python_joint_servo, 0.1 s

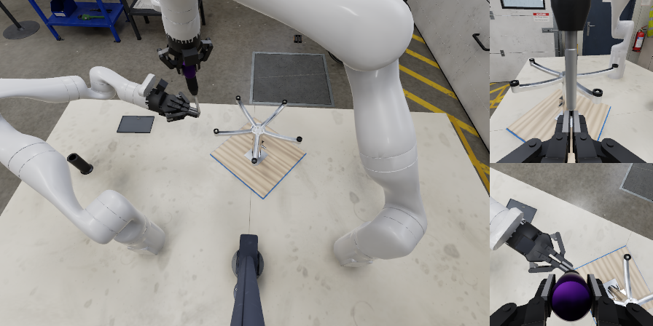R joints 45 38 -37 45 37 86 136, 445 189 1165, 33 17 -93, 43 -90 -2, 36. L joints -58 73 -67 100 -13 62 112, 448 213 980, -17 -96 -21, -99 17 0, 2. Camera -93 4 1570, 51 3 -86, 6 -100 0
right.servo_j([0.779, 0.659, -0.648, 0.780, 0.645, 1.506, 2.377])
right.gripper.move(0.036)
left.servo_j([-1.017, 1.282, -1.165, 1.739, -0.226, 1.087, 1.951])
left.gripper.move(0.002)

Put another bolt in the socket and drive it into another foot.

right.servo_j([0.777, 0.656, -0.648, 0.792, 0.646, 1.495, 2.372])
right.gripper.move(0.027)
left.servo_j([-1.013, 1.284, -1.166, 1.731, -0.227, 1.093, 1.950])
left.gripper.move(0.000)
